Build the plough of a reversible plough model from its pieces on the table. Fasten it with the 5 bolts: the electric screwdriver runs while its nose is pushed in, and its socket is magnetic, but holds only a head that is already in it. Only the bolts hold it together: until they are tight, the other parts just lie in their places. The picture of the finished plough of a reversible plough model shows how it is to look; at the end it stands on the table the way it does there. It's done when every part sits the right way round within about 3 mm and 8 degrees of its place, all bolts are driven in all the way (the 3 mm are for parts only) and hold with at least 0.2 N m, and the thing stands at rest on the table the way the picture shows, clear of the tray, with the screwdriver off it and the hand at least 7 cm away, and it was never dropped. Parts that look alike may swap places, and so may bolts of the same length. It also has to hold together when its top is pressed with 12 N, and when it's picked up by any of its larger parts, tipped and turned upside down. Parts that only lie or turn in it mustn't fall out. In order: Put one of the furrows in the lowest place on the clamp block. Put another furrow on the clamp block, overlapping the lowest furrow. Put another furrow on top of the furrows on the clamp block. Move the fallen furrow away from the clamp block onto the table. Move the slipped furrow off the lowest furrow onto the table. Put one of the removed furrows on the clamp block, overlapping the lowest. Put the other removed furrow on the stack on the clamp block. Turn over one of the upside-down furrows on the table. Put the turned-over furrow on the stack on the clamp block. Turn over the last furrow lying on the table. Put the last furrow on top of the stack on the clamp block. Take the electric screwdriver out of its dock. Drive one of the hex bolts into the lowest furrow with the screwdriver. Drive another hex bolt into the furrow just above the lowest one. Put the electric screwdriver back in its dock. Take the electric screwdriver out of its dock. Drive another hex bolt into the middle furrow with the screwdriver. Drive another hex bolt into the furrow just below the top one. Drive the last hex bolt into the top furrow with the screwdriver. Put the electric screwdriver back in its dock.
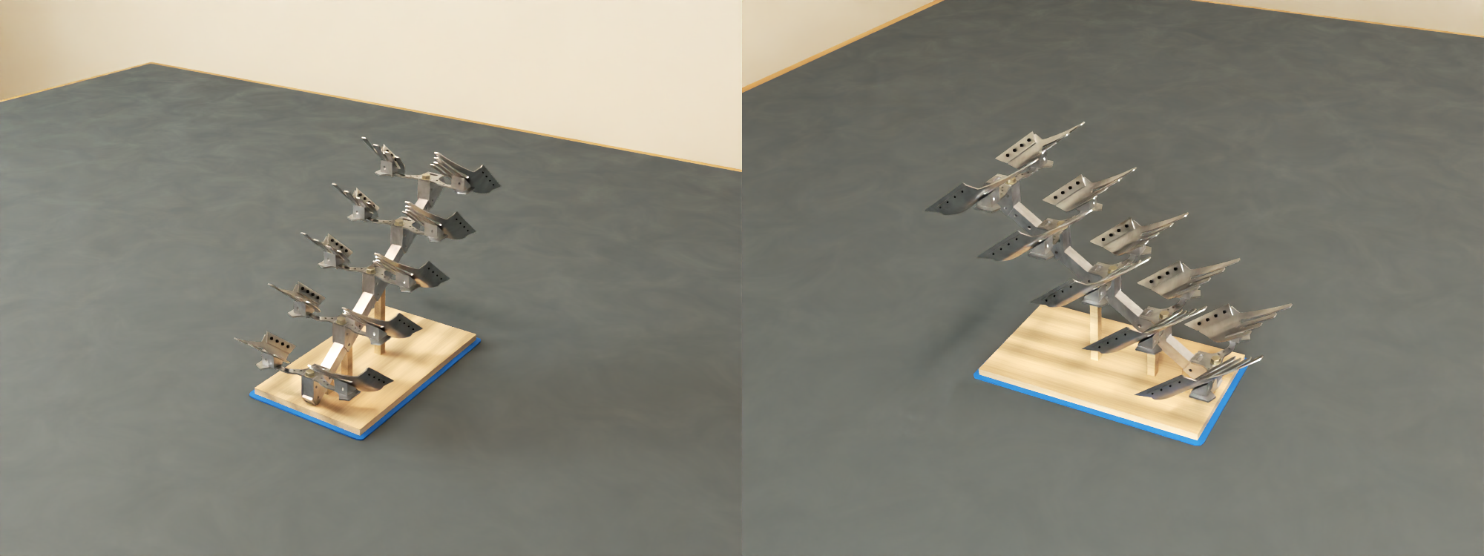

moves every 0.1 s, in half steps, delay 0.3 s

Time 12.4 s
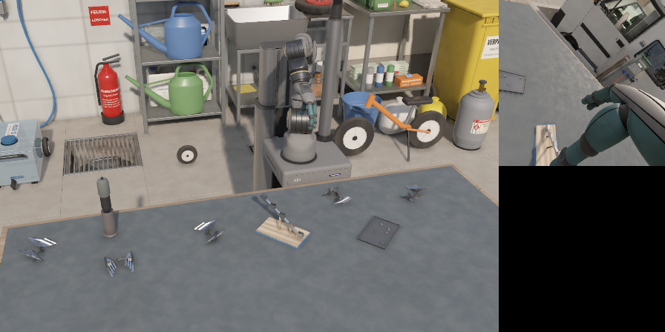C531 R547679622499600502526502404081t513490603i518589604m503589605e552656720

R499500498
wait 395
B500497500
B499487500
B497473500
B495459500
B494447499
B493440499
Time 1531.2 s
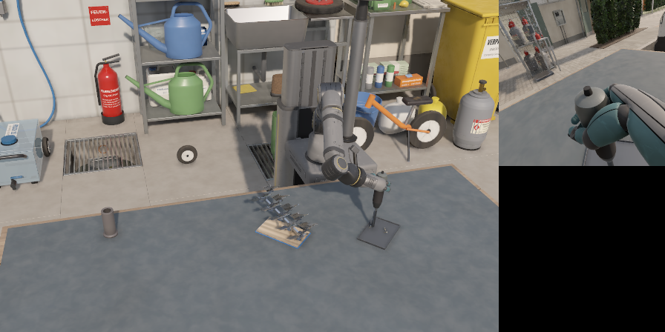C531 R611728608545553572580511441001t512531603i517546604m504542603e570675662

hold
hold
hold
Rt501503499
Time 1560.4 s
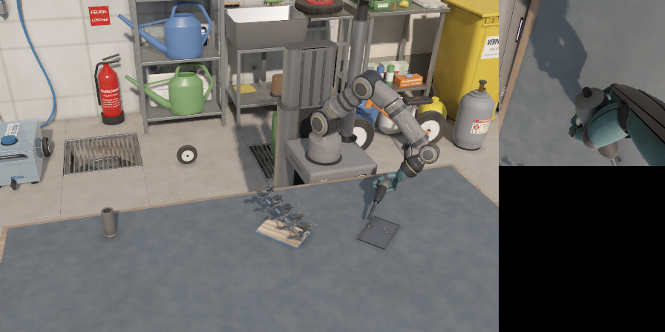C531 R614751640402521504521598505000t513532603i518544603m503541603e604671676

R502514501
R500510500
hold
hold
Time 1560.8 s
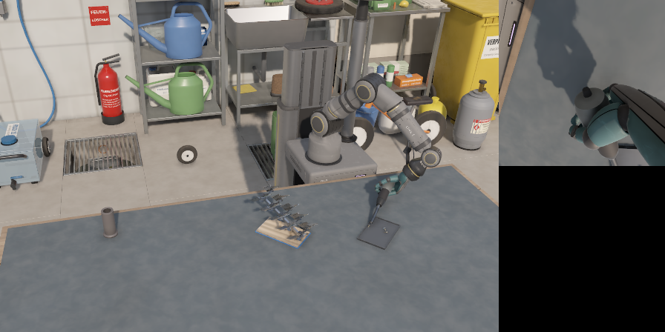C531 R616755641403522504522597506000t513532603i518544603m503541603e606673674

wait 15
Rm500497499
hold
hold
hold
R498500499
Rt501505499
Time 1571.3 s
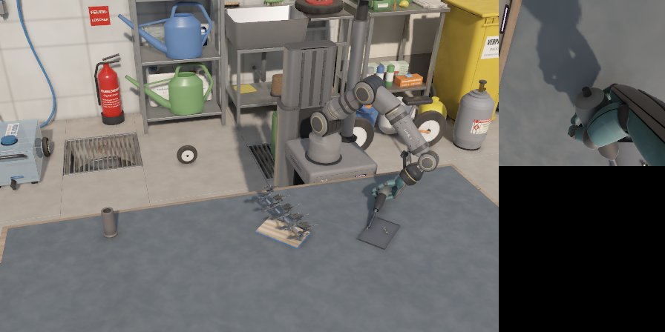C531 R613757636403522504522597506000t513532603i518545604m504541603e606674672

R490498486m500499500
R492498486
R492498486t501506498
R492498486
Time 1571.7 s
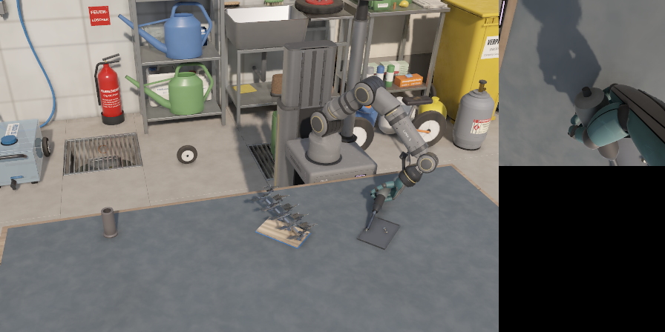C531 R611757634403522504522597506000t513532603i518545604m503541603e605674672

R492498488
R492498488
R492498486
R490498486
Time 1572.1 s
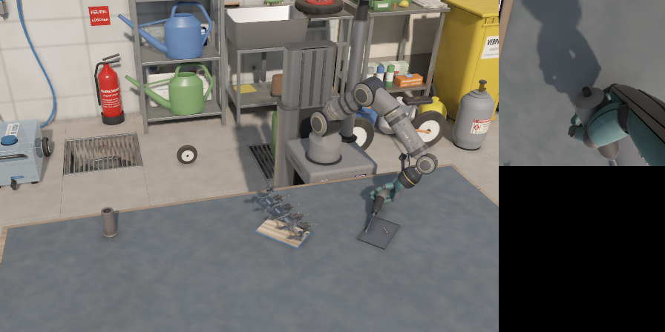C531 R610757632403522504522597506000t513532603i518545604m503541603e605675671

R490498486
R490498486
R492498486
R492498486
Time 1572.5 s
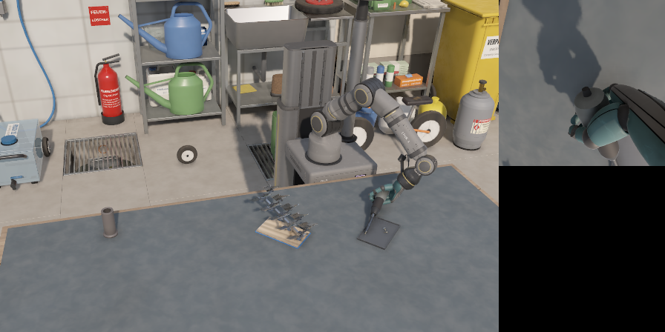C531 R609757630403522504522597506000t513532603i518545604m503541603e605675670

R492498486
R492498486
R492498486
R492498488
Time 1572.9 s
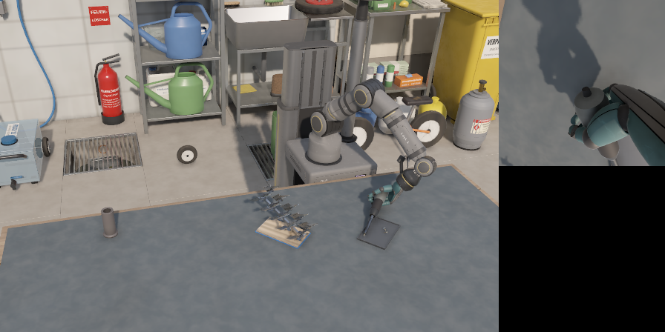C531 R608757627403522504522597506000t513532603i518545604m503541603e604676669

R493498490
hold
R496498493
hold
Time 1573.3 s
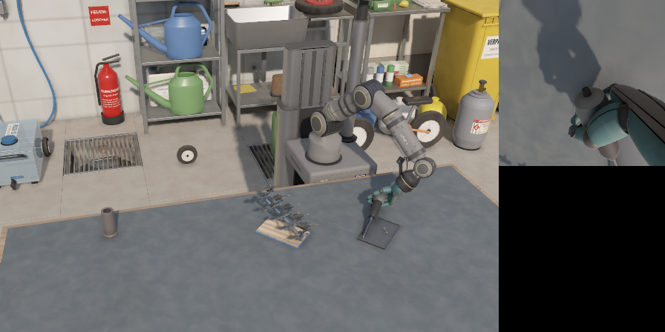C531 R607757625403522504522597506000t513532603i518545604m503541603e604676668

R496498495
R496500495
R495500495i499495498
R495500495
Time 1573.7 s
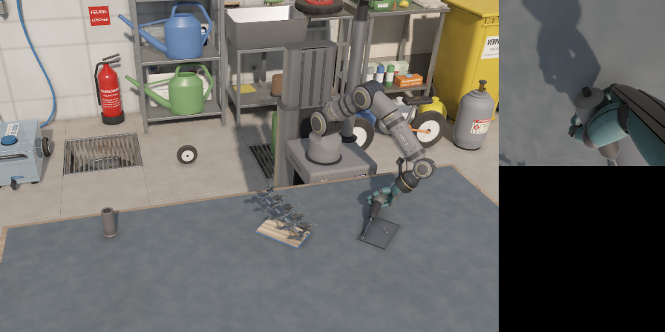C531 R606757624403522504522597506000t513532603i518545604m503541603e604676668

R495498495
R496498495t500505499
R496496495
R496498495
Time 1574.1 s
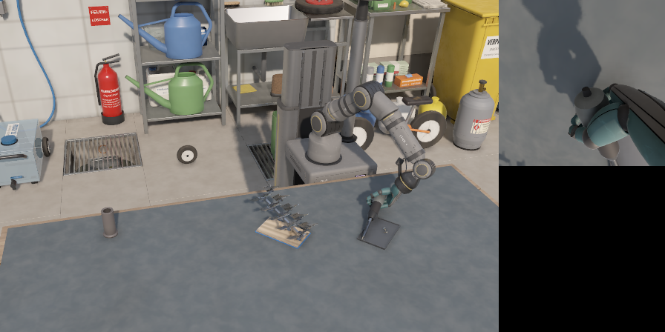C531 R606757624403522504522597506000t513532603i517544603m503541603e604677668

R496498495t501506498
R496498495
hold
R497498497
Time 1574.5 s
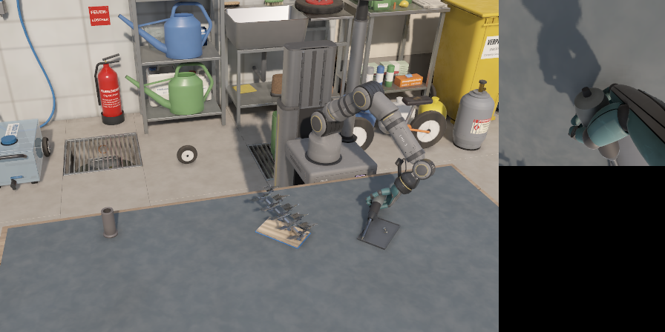C531 R605757623403522504522597506000t512532603i517544603m503541603e604677667

hold
R498498501
hold
hold
R499498498
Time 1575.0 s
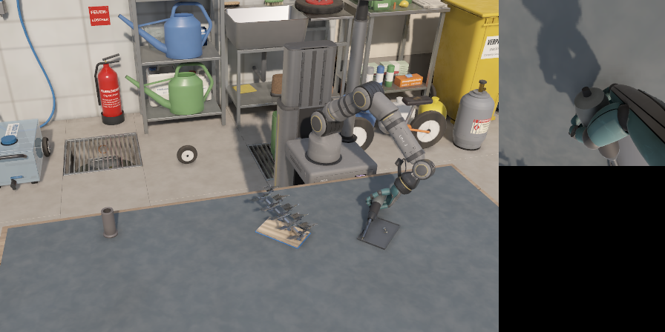C531 R605757623403522504522597506000t513532603i517544603m503541603e604677667

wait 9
Ri500496499
hold
hold
hold
Rt501505499
hold
hold
hold
R498500501
R501498504
R502496506
R504490507
R500484508
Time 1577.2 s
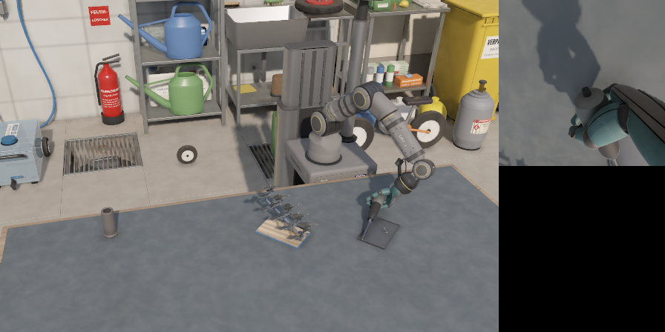C531 R605757622403522504522597506000t512532603i518545604m503541603e604677667

R494476508500498500500
R487472506500496500500
R481472505
R482478503
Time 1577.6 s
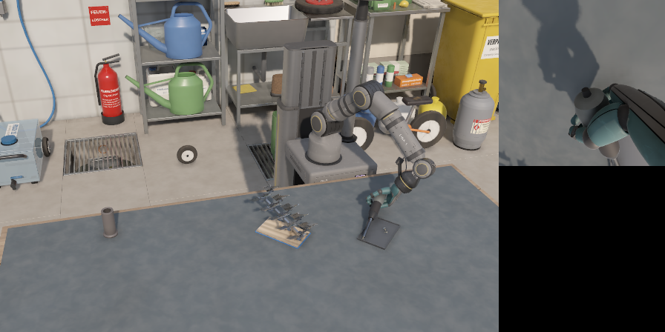C531 R605756623403522504522597506000t512532603i518545604m503541603e604676668

hold
hold
hold
hold
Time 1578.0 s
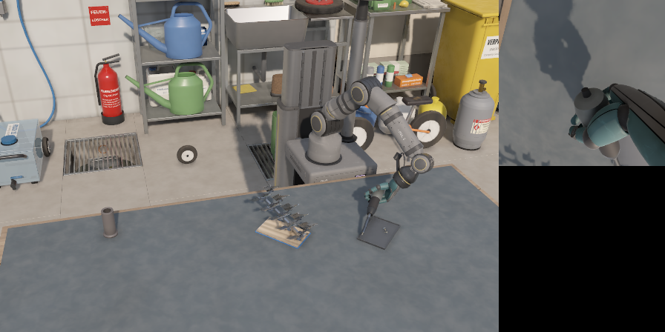C531 R603752624402522502522597506000t512532603i518545604m503541603e602673670

hold
hold
Rt502506498
hold
hold
Rt502505499
hold
R499498498498498499500
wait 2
R498498501500500500500
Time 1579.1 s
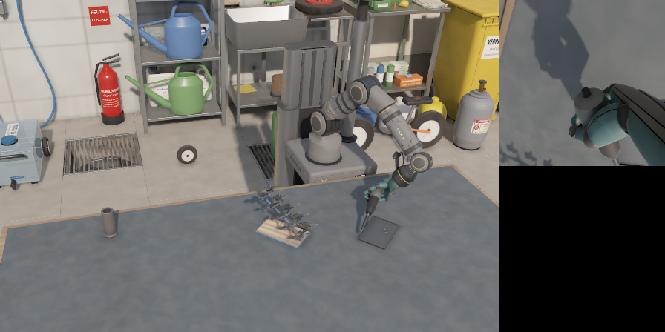C531 R603751624402522502522597506000t513532603i518545604m503541603e601673671

hold
hold
hold
R500498500
hold
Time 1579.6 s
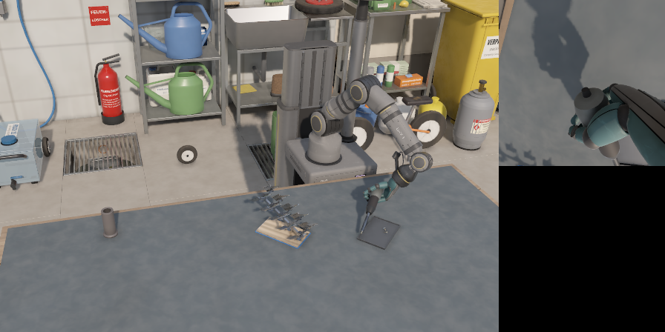C531 R603751624402522501522597506000t513532603i518545604m503541603e601673671

hold
hold
hold
hold
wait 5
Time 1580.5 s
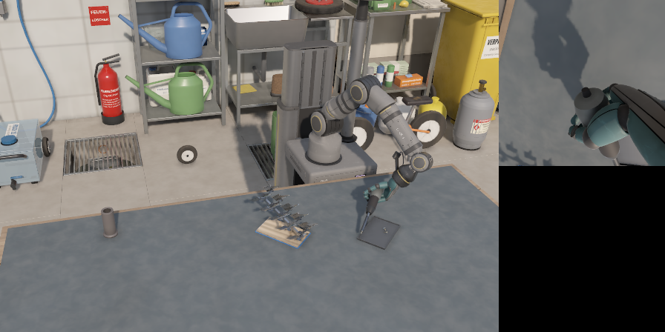C531 R603751624402522502522597506000t513532603i518545604m503541603e601673671

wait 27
Ri499495498
hold
hold
hold
hold
hold
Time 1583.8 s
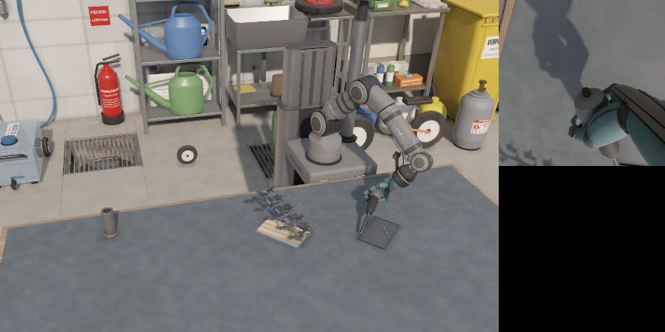C531 R603751624402522502522597506000t513532603i517544603m503541603e601673671

R498498501
R494498502
R492498502
R490498503
R490498503498500501500
hold
Rt501506498
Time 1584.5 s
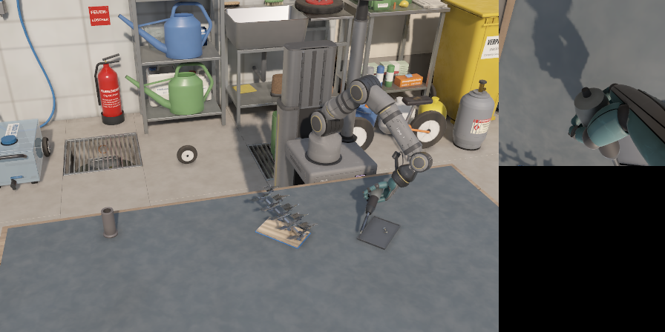C531 R602751625402522502522597506000t513532603i517544603m503541603e601672671

hold
hold
hold
hold
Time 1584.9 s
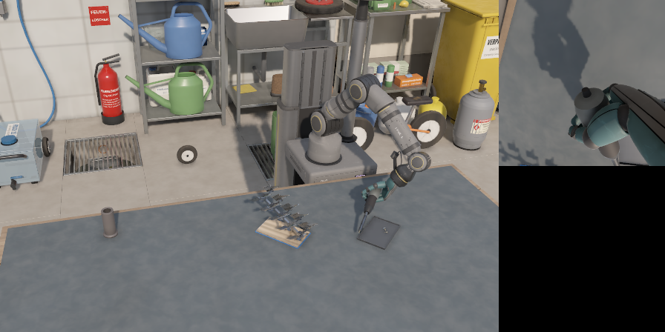C531 R601751625402521501521598506000t513532603i517544603m503541603e601672671

hold
Rt501505499
Ri500496499
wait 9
Rt502506498
hold
hold
hold
hold
hold
hold
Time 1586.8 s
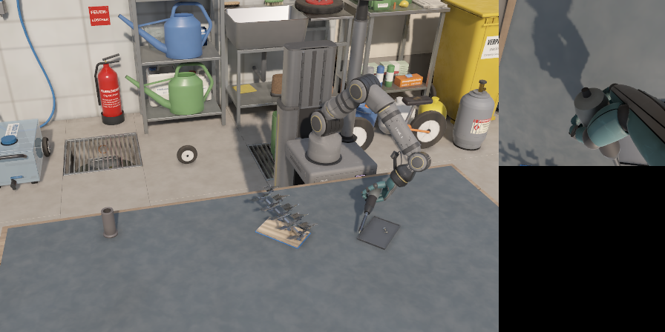C531 R601751625402521501521598506000t513533602i517545604m503541603e601672671

Rt501505499
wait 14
Rt502506499
hold
Ri500495498
Rt502506498m500499500
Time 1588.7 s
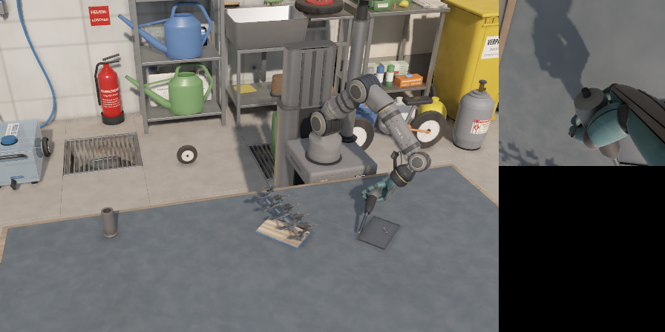C531 R601751625402521501521598506000t512532603i517545604m503541603e601672671

hold
hold
hold
hold
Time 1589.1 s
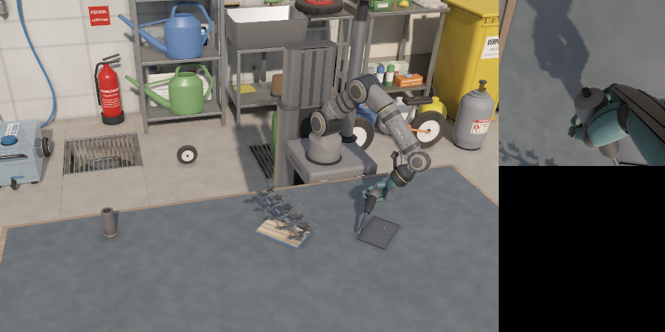C531 R601751625402521501521598506000t513532603i518544603m503542604e601672671

Rm500498499
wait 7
Rm501498499
hold
hold
Ri499496499
hold
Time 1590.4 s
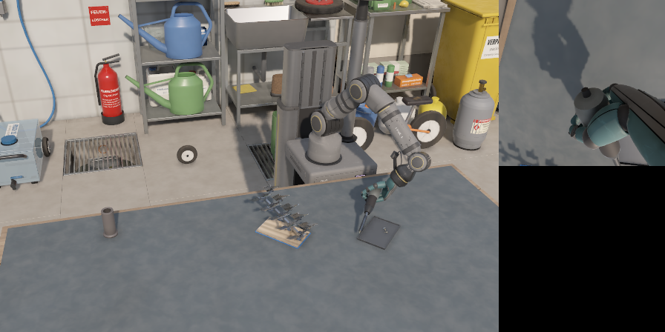C531 R601751625402521501521598506000t513533603i518544603m503542604e601672671

hold
Rt501505499
hold
hold
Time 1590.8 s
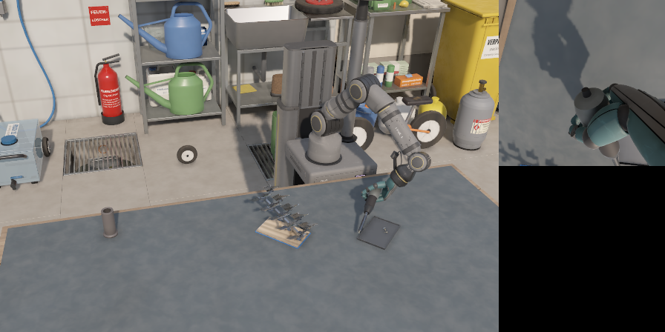C531 R601751625402521501521598506000t513533603i517545604m504542604e601672671

hold
hold
hold
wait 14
R498494501
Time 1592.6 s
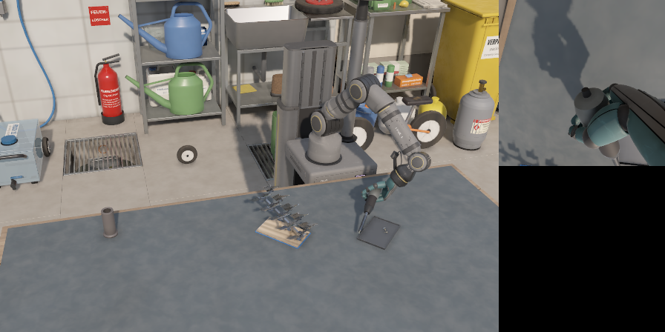C531 R601751625402521501521598506000t513532603i517545604m504542604e601672671

R495492504
R489484505
R483478507
R479474508
R478470510
R480474510
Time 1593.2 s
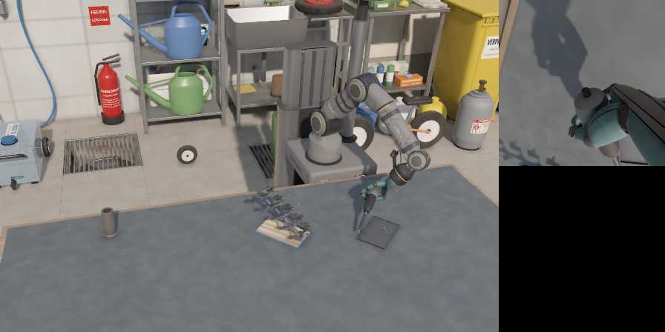C531 R600750626402521501521598506000t513532603i517545604m504542604e600671672

R483480507
R488488503
hold
hold
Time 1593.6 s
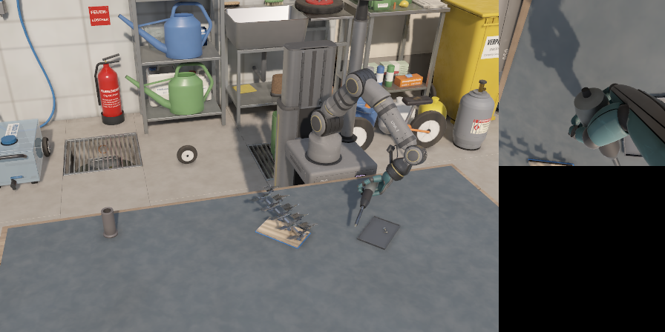C531 R597746627402521501521598506000t513532603i517545604m504542604e598668675

hold
hold
hold
R500498500
hold
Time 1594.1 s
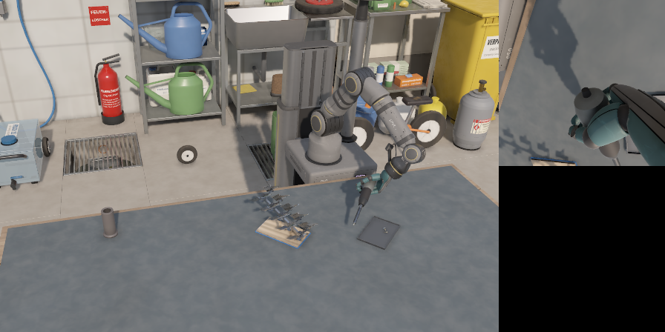C531 R596745627402521501521598506000t513532603i517545604m504542604e597667676

hold
hold
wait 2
Rt502506498
hold
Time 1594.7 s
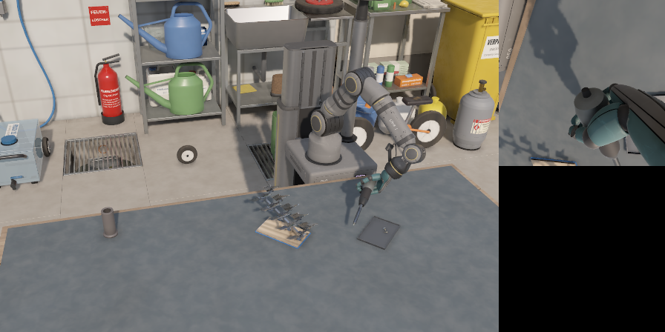C531 R596745627402521501521598506000t513532603i517545604m504542604e597667676

hold
hold
hold
Rt501505499
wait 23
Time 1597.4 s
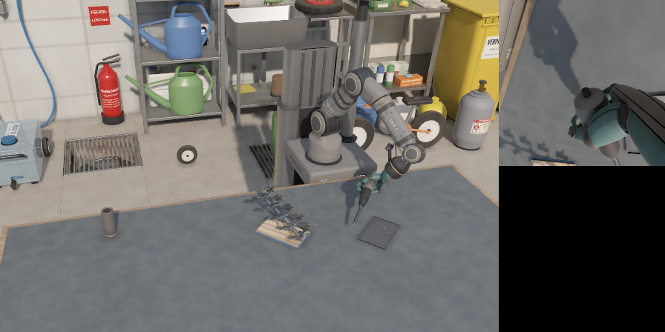C531 R596745627402521501521598506000t513532603i517545604m504542604e597667676

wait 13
Ri500496499
hold
hold
hold
hold
hold
hold
hold
Rt502505498
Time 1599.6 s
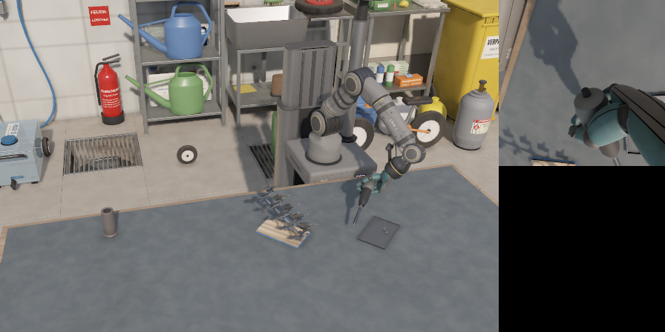C531 R596745627402521501521598506000t513533602i518545604m504542603e597667676

hold
hold
hold
Rt501504499
Ri500495498
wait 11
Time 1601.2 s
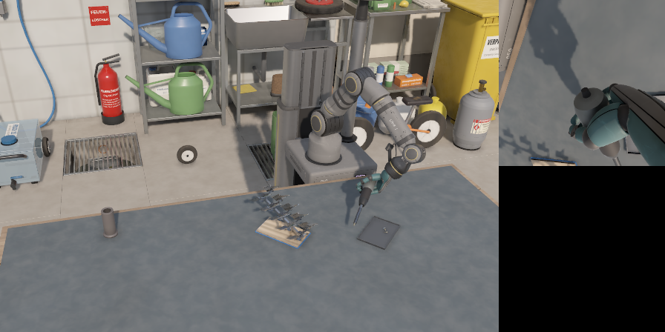C531 R596745627402521501521598506000t513532602i518544603m504542603e597667676

hold
hold
hold
hold
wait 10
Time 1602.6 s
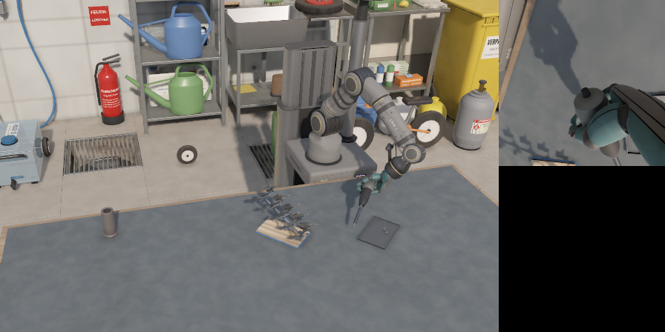C531 R596745627402521501521598506000t513532602i518544603m504542603e597667676

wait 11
Ri499497499m500498499
hold
hold
Ri500496499
hold
hold
hold
hold
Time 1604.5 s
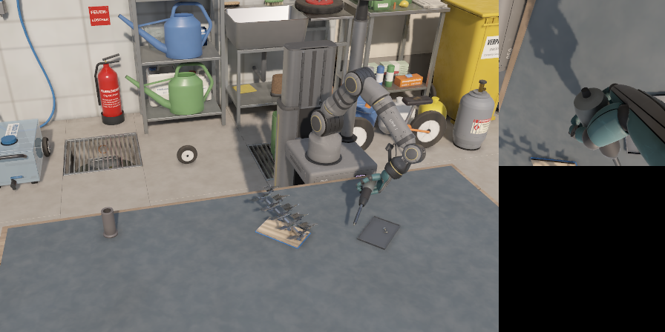C531 R596745627402521501521598506000t513532602i517544603m504541603e597667676

hold
hold
hold
hold
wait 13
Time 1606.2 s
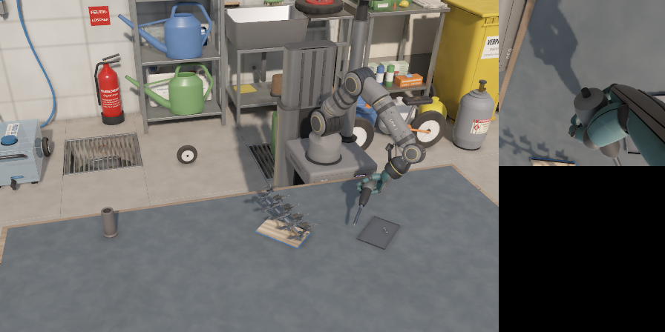C531 R596745627402521501521598506000t513532602i518545604m504541603e597667676

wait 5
R498494501t501504500i499496499
R498488501t501503500i499497499m500499500
R498480501499502498500
R498470501499504496500
R496464499498510494500
R493460498497516490500
R489460497498526486500i500497499
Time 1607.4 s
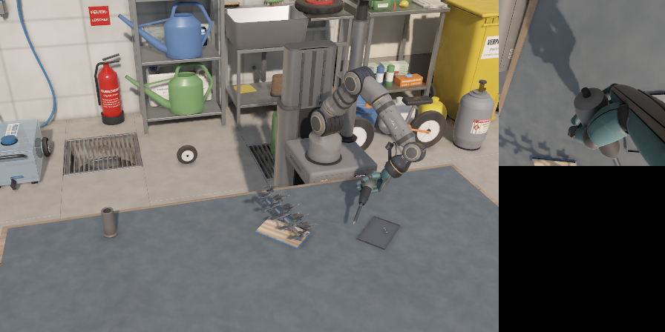C531 R596743628402522502522597506000t513531603i517545604m504542604e596667676

R486462495497534482500
R484466494496540478500t501504499
R484468494496542478500
R483468492496544476500m500499499
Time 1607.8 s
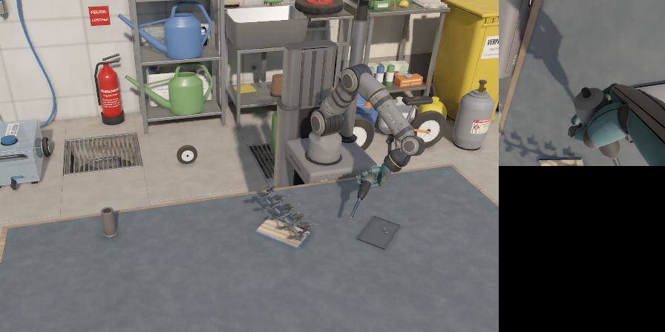C531 R595738628404527511527596503000t513531603i517545604m504542604e594665678

R485468492496544476500t501503499
R485468490496544476500
R486466487496544476500
R487466485496542476500
